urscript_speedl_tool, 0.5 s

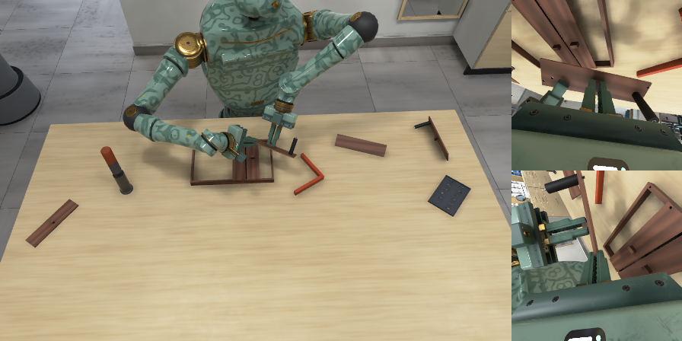R -24 1057 872, 66 58 49, -29 79 -54, 3. L 43 1059 869, -30 79 -54, 91 5 -42, 7. Base. Camera 1190, -1 82 58, 100 1 0

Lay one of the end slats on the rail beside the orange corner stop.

speedl(in_tool([0.001, 0.001, -0.006, -0.01, 0.01, -0.01]), a=5) # right
rq_move(194) # right
speedl(in_tool([0.000, 0.000, 0.000, 0.00, 0.00, 0.00]), a=5) # left
rq_move(255) # left
set_base([0.000, 0.000, 0.000])
